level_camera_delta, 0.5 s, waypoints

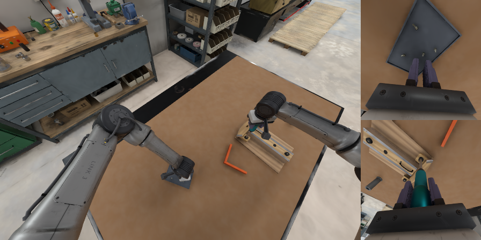R 378 536 286, 21 98 2, -98 21 -1, 34. L 17 727 85, 0 100 0, -11 0 99, 14. Base. Head 0 60. Camera 764, 0 87 50, 100 0 0

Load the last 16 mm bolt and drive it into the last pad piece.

R464508503499500474466 L501500500 B500500500
